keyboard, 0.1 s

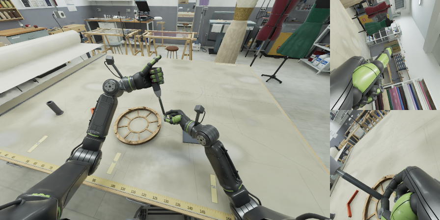R -8 405 359, -96 21 20, 25 24 94, 0, tips 18 41 105, 19 53 107, 7 45 63, -10 43 56, -22 42 51. L 3 193 401, 87 -34 -37, -44 -16 -89, 0, tips 65 -95 79, 23 -33 63, 5 -30 62, -11 -29 63, -29 -44 75. Base. Head 0 45. Camera 1365, 0 71 70, 100 0 0

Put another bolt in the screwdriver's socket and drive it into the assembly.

-
